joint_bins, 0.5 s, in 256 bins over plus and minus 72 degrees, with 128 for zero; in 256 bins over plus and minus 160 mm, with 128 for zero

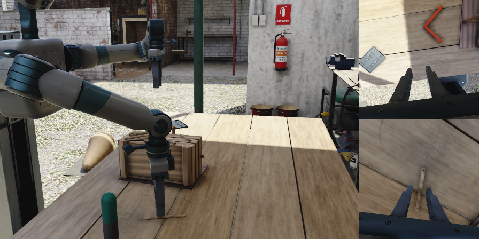R joints 98 43 -123 82 -80 64 15, 674 -365 795, 1 0 -100, -35 94 -1, 36. L joints 86 60 -62 124 -77 111 -114, 468 324 1037, -1 0 -100, 0 -100 0, 36. Torso joints 654. Base. Camera 962 -1292 1329, -23 94 -26, 97 23 -2

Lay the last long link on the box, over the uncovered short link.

125 126 129 124 129 127 127 59 128 128 128 128 128 128 128 71 128 128 128 128
